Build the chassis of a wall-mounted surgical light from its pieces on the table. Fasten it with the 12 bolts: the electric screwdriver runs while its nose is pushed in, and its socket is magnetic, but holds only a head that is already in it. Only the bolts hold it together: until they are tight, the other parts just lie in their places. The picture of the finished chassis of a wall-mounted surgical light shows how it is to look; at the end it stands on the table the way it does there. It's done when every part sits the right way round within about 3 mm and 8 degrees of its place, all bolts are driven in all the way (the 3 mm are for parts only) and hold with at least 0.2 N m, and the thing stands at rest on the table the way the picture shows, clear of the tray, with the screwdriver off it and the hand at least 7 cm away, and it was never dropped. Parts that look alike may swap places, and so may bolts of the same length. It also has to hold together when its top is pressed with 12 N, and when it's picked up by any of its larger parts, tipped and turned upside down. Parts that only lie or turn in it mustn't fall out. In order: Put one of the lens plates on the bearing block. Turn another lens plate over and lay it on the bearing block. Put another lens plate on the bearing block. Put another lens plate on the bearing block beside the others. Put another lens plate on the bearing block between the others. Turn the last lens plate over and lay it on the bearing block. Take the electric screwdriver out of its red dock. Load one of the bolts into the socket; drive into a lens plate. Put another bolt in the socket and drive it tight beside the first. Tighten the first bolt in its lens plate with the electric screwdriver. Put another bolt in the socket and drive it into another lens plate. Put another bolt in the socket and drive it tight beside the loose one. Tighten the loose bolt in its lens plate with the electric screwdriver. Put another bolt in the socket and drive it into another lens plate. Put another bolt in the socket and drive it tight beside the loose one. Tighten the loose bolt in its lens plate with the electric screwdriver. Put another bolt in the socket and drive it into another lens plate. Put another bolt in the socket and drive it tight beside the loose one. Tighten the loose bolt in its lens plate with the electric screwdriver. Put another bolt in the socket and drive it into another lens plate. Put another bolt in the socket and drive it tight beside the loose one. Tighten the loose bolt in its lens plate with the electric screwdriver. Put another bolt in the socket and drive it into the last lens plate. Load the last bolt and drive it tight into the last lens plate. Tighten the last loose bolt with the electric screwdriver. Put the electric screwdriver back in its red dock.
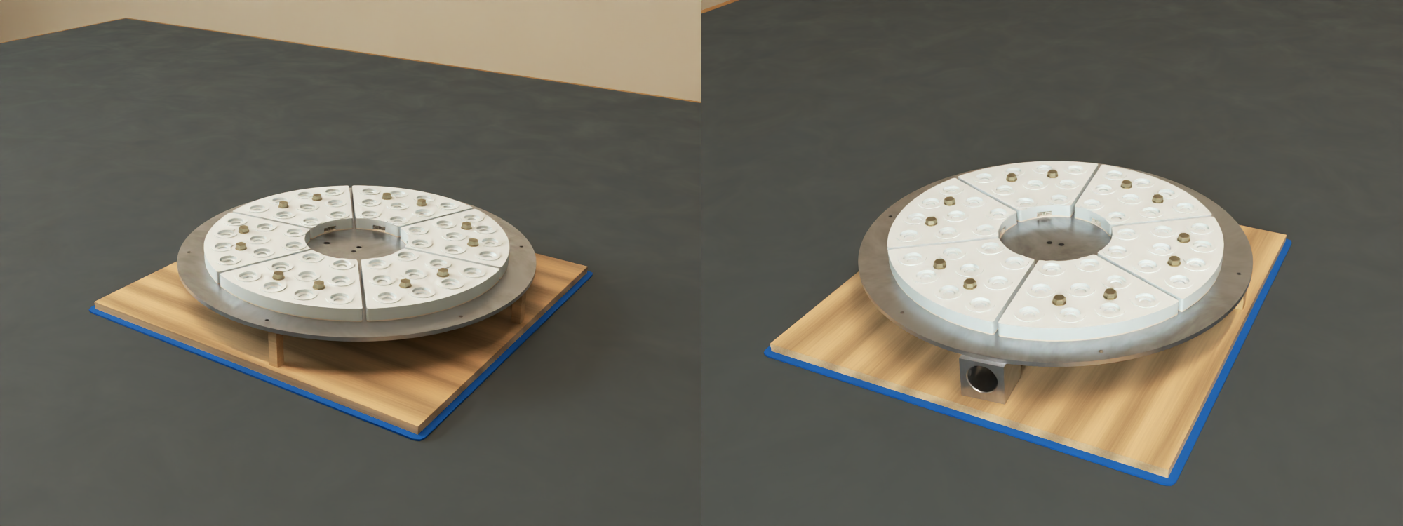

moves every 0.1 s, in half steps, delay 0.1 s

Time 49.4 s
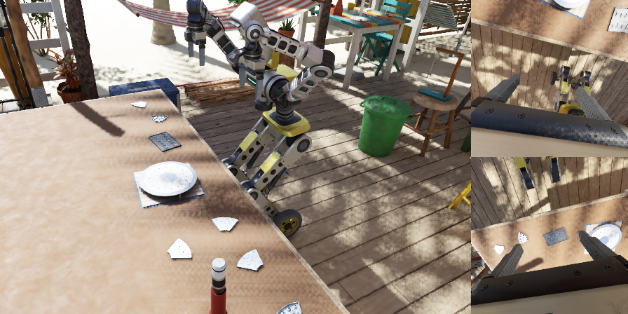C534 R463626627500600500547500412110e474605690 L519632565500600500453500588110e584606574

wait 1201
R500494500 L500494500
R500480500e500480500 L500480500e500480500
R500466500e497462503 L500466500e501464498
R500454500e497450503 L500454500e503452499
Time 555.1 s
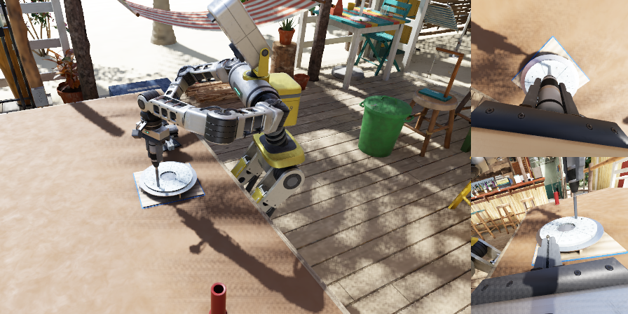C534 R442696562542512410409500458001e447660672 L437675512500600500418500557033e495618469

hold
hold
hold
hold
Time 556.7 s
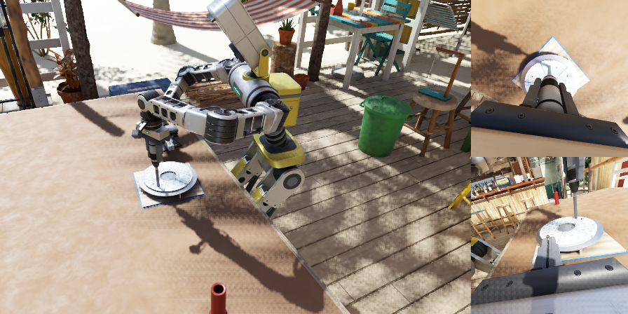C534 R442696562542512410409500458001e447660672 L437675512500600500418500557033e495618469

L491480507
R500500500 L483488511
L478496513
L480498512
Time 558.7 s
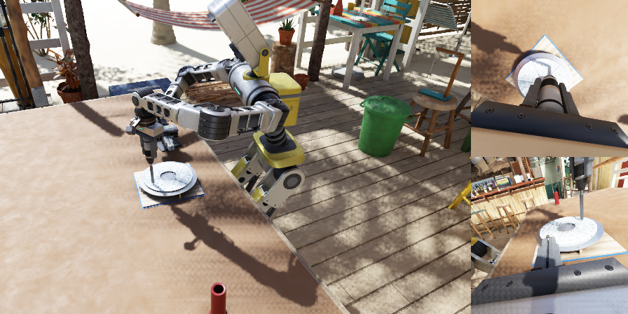C534 R442696562542512410409500458001e447660672 L432674516500600500418500557033e490617473

hold
hold
hold
hold
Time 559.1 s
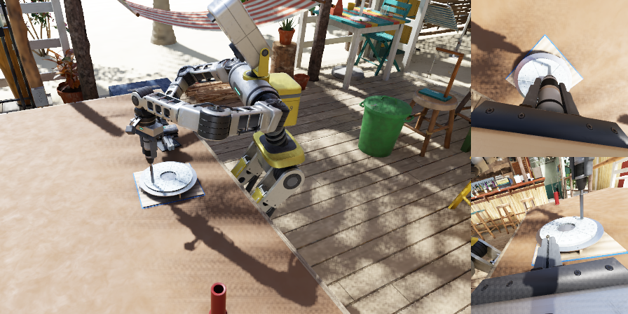C534 R442696562542512410409500458001e447660672 L432674516500600500418500557033e490617473

hold
hold
hold
hold
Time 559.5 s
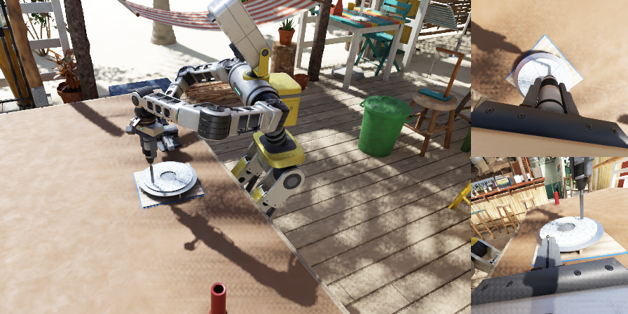C534 R442696562542512410409500458001e447660672 L432674516500600500418500557033e490617473

hold
hold
hold
hold
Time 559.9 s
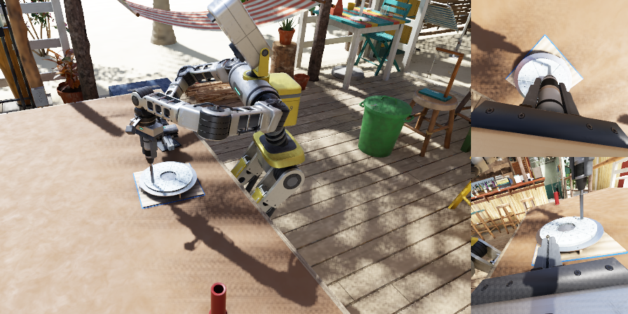C534 R442696562542512410409500458001e447660672 L432674516500600500418500557033e490617473

hold
hold
hold
hold
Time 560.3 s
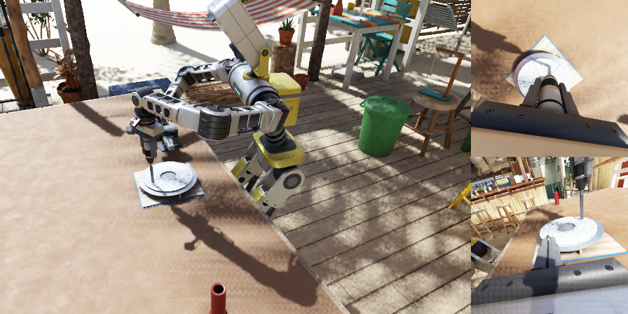C534 R442696562542512410409500458001e447660672 L432674516500600500418500557033e490617473

hold
hold
hold
hold
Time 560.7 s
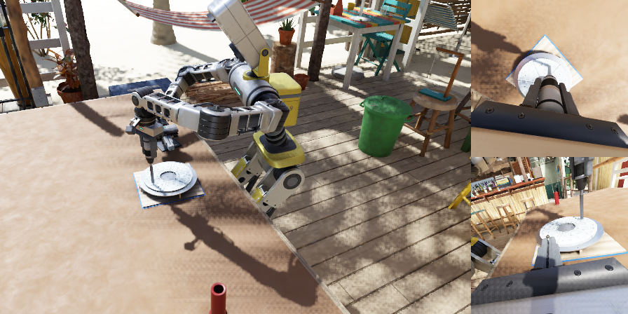C534 R442696562542512410409500458001e447660672 L432674516500600500418500557033e490617473

hold
hold
hold
hold
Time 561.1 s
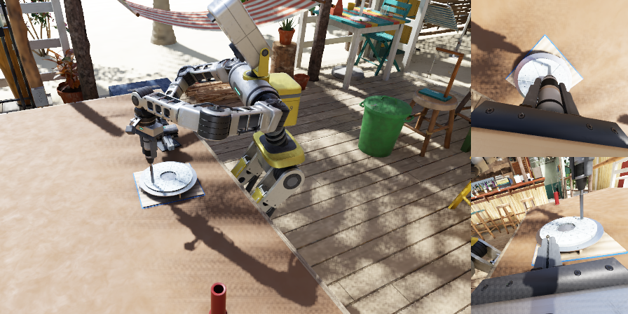C534 R442696562542512410409500458001e447660672 L432674516500600500418500557033e490617473

hold
hold
hold
hold
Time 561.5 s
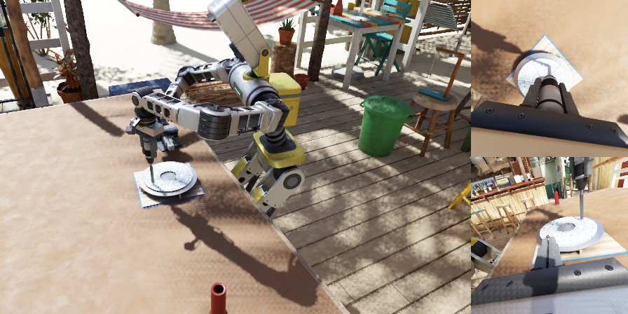C534 R442696562542512410409500458001e447660672 L432674516500600500418500557033e490617473

hold
hold
hold
hold
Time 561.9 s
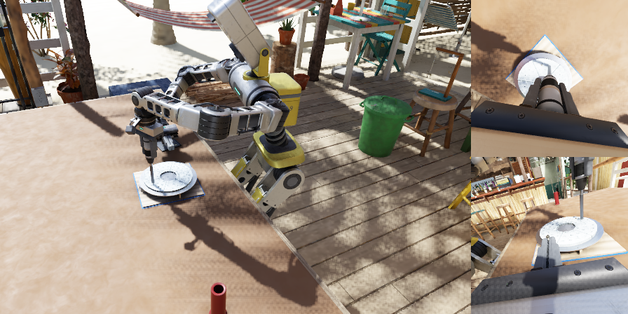C534 R442696562542512410409500458001e447660672 L432674516500600500418500557033e490617473

hold
hold
hold
hold
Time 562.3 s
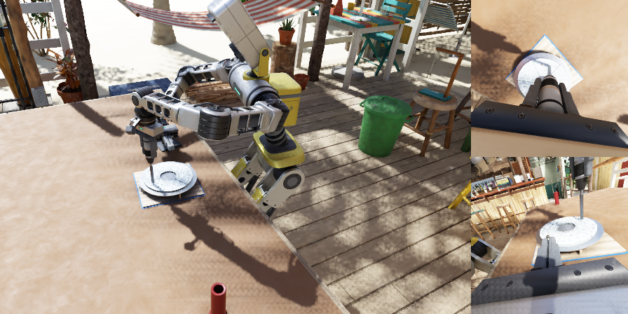C534 R442696562542512410409500458001e447660672 L432674516500600500418500557033e490617473

hold
hold
hold
hold
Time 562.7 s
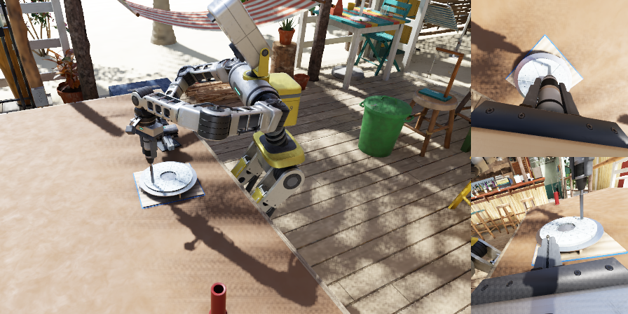C534 R442696562542512410409500458001e447660672 L432674516500600500418500557033e490617473

hold
hold
hold
hold
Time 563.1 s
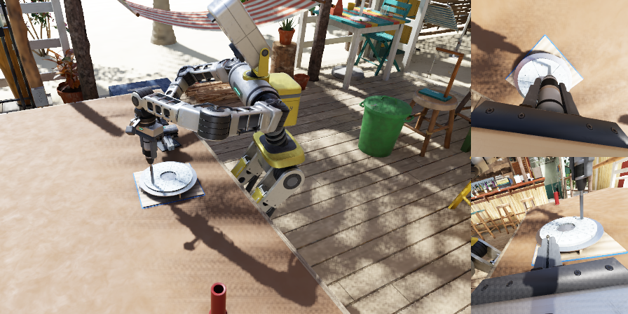C534 R442696562542512410409500458001e447660672 L432674516500600500418500557033e490617473

hold
hold
hold
hold
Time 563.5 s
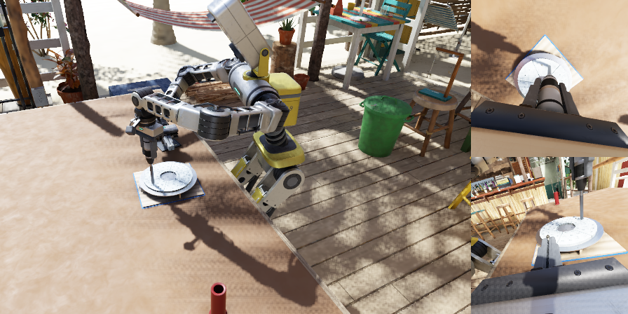C534 R442696562542512410409500458001e447660672 L432674516500600500418500557033e490617473

hold
hold
hold
hold
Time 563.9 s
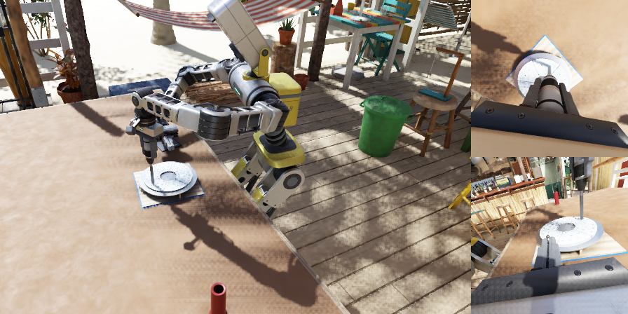C534 R442696562542512410409500458001e447660672 L432674516500600500418500557033e490617473

hold
hold
hold
hold
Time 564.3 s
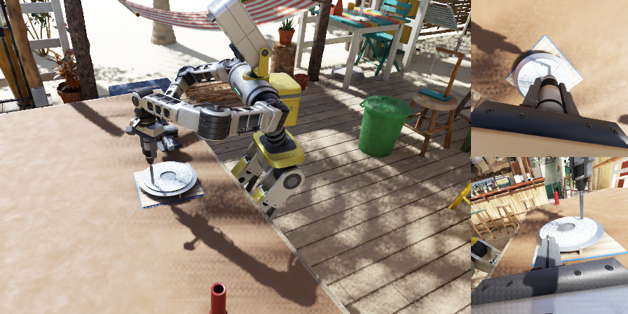C534 R442696562542512410409500458001e447660672 L432674516500600500418500557033e490617473

hold
hold
hold
hold
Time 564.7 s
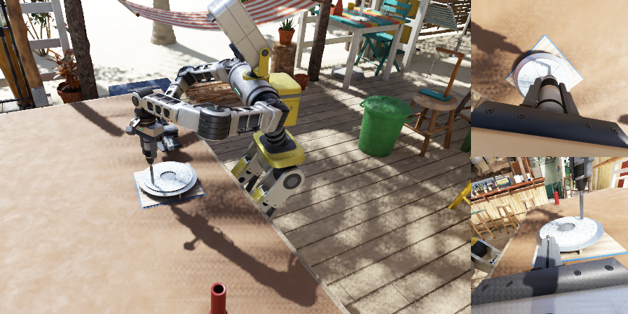C534 R442696562542512410409500458001e447660672 L432674516500600500418500557033e490617473

hold
hold
hold
hold
